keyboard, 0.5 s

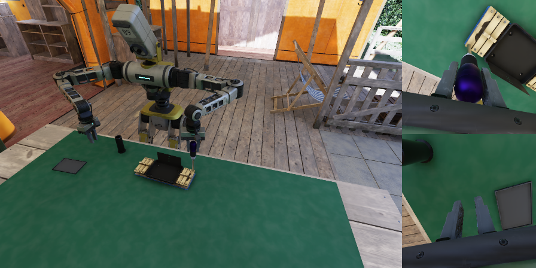R -589 720 927, 0 100 0, -27 0 -96, 20. L -26 670 797, 0 100 0, -100 0 -3, 35. Base. Camera 852, 1 59 81, 100 -2 0

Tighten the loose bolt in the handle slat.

L> a1 r8 w1 q1 x35
